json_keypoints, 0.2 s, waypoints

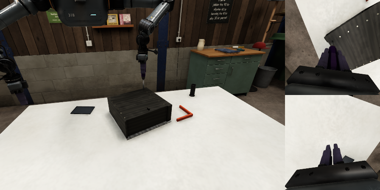R 393 -370 209, 0 0 -100, -94 -34 0, 11. L 294 345 275, 0 0 -100, 87 -49 0, 27. Base. Camera 1208 74 581, -85 24 -46, 28 96 -2
{"right": {"points": [392.4, -370.2, 328.7, 407.2, -365.2, 208.7, 378.1, -375.6, 208.7]}, "left": {"points": [293.7, 344.8, 395.5, 314.3, 333.4, 275.5, 272.9, 356.4, 275.5]}, "base": [0.0, 0.0, 0.000]}

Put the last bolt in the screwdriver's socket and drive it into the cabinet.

{"right": {"points": [392.6, -370.3, 328.8, 407.3, -365.3, 208.8, 378.3, -375.8, 208.8]}, "left": {"points": [293.2, 344.6, 392.5, 302.3, 340.0, 272.5, 284.8, 349.7, 272.5]}}
